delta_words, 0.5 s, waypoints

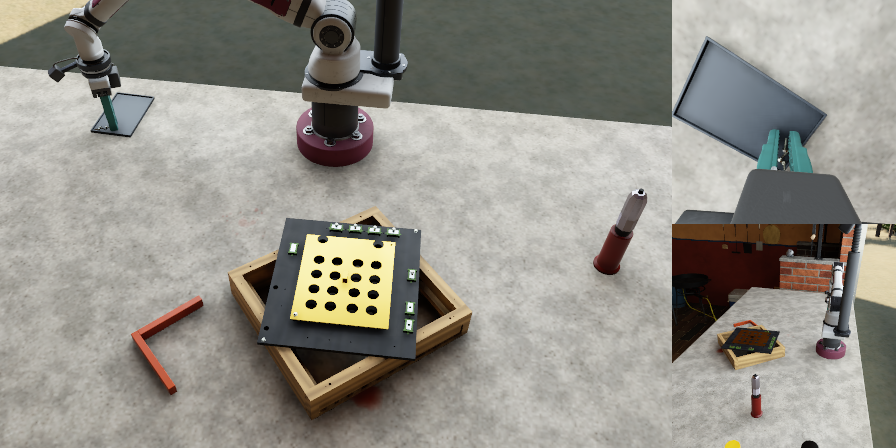R -506 951 1196, 0 100 -1, 29 -1 -96, 11. Camera 966, 0 73 68, 100 0 0

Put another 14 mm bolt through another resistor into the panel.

R right 1 close 11
